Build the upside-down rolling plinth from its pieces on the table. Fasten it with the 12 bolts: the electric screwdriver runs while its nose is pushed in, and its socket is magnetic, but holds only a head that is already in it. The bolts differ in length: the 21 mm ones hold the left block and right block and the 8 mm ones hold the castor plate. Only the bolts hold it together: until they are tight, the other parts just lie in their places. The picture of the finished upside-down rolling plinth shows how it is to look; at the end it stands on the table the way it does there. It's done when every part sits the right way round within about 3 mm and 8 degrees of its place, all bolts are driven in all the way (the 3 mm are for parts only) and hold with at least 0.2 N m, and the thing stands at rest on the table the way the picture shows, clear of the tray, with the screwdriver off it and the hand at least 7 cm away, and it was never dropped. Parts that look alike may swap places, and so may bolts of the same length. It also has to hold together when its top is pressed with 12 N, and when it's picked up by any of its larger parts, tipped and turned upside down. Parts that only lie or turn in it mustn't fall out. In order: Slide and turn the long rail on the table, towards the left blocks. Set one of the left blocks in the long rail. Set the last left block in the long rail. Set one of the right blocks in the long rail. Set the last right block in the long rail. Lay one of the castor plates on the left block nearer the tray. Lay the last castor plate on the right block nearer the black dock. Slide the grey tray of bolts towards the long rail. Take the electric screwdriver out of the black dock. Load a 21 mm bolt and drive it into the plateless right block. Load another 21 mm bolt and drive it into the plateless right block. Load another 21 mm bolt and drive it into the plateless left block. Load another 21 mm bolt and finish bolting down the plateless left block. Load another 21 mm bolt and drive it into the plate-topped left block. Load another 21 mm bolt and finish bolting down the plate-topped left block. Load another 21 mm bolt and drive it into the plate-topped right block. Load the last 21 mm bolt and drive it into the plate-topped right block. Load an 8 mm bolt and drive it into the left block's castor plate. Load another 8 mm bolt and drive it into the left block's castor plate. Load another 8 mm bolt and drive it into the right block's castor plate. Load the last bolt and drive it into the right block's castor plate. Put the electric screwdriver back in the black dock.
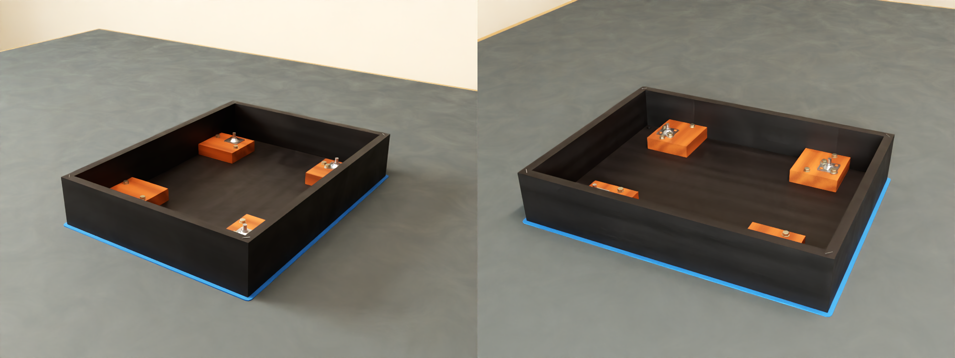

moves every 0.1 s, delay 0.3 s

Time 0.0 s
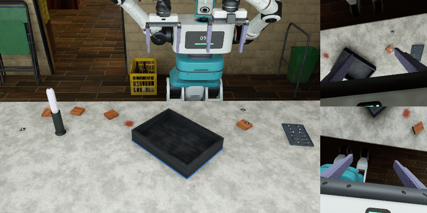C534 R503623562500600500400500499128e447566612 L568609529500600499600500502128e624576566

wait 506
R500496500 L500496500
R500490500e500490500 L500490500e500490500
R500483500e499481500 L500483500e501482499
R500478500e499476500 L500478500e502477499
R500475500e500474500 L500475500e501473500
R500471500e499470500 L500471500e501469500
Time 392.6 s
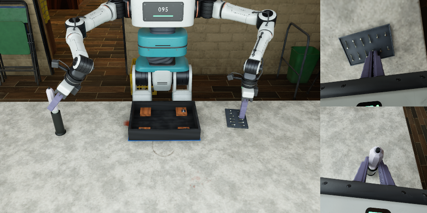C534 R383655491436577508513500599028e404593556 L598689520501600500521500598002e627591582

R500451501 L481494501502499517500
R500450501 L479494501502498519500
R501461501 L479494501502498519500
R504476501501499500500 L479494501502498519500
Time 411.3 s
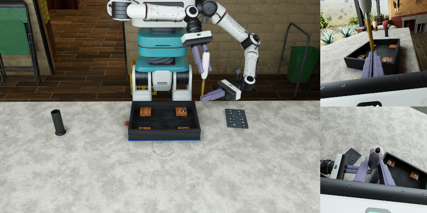C534 R549628519524576440407500462028e458570549 L548665522410511458458499591001e625632618

hold
hold
L505500502e499502504
L512500505500501499495e499503509
L515502505500501496500
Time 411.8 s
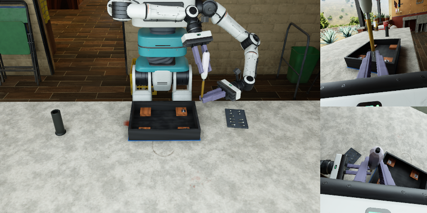C534 R549628519524577441407500462028e459570549 L548665522410511458457499590014e625632618

L515505502501500490500e507490504
L514506499502501485500
R500500501 L513507497502501483500
R497499501 L512508495502502482500
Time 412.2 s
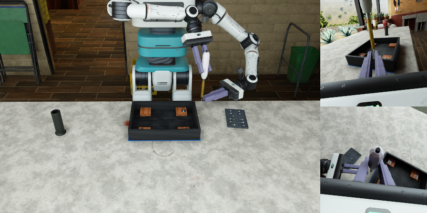C534 R549628519524577441408500462028e459571549 L552666523410513458458500591008e626632621

R491496500500499500500 L512508496503502482500
R481497499500498499500 L513507496503502483500
R471501500500497500500 L513507496503503483500
R462505500500496500500 L513507496503503482500
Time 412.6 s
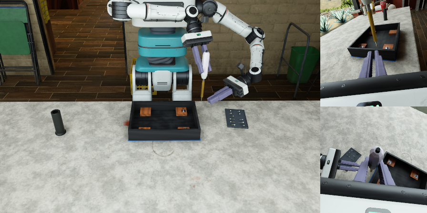C534 R549628519524577440408500462028e458570549 L558669522415536461461507592008e631622618

R457506499500496500500 L514507496503503482500
R462512499501497501500 L514507497503504483500
R475522500501498501500 L514507497504504483500
R487526500 L515507497504504483500
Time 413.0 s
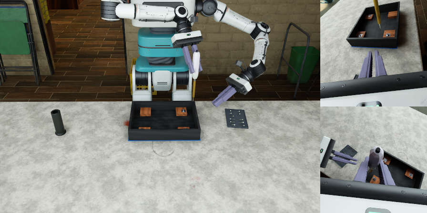C534 R537629519528576441409500458028e444570547 L564672520427559466467513594008e634614613

R495522500500499500500 L515506496504504483500
R499516500 L515506497504505483500
R500511501 L515506497504505482500
R500506501 L515506497505505483500
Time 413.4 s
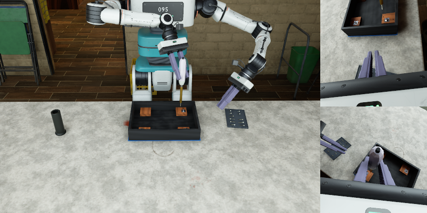C534 R525638518529577443411500454028e431576547 L571675518446580475478515596008e633613605

R500504501 L515505497505505483500
L515505497506505483500
R500500500 L515505497506505484500
L514504498506505485500
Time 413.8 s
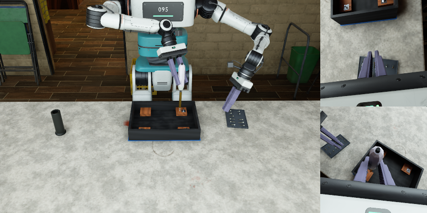C534 R525643519530577443411500454028e431578547 L576678517464592484488513598008e630613598

L514503498506505485500
L512505498504504488500
L508509499503503492500
L504511500502502495500
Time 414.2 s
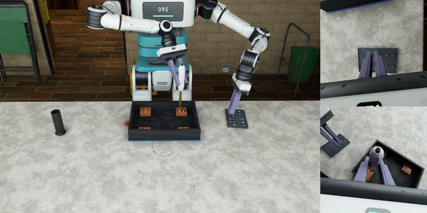C534 R525644519530577443411500454028e431578547 L584680516490599496499504600008e623615586

L501510499
L500508500
L500506500
L500503500
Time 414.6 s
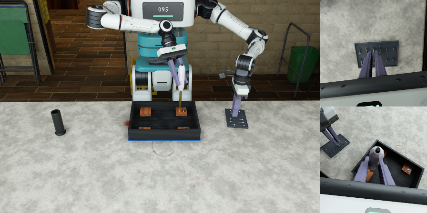C534 R525644519530577443411500454028e431578547 L587684515500600500503500600008e621616583

L499501500
hold
hold
hold
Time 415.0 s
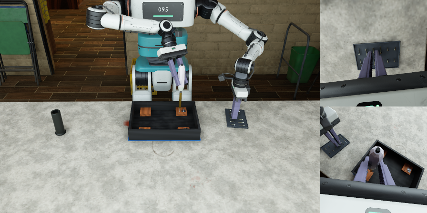C534 R525644519530577443411500454028e431578547 L587686515501600500503500600008e620617583

hold
hold
hold
hold
